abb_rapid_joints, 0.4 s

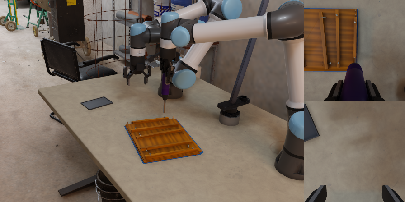R joints -15 -32 142 110 90 -90, 332 -354 910, 0 0 -100, -97 26 0, 83. L joints 55 17 86 103 90 40, 297 -155 998, 0 0 -100, -26 -97 0, 36. Camera 1157 989 1547, -51 -75 -43, -83 55 4
T_ROB_R: MoveAbsJ [-15.4,-31.7,141.7,110.2,90.1,-90.5], vmax, fine, tool0;
T_ROB_R: g_MoveTo 82.9;
T_ROB_L: MoveAbsJ [55.1,17.3,86.1,103.4,90.1,40.3], vmax, fine, tool0;
T_ROB_L: g_MoveTo 36.0;

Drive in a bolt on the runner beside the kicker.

T_ROB_L: MoveAbsJ [55.2,17.5,85.3,102.8,90.2,40.3], vmax, fine, tool0;
T_ROB_L: g_MoveTo 26.2;
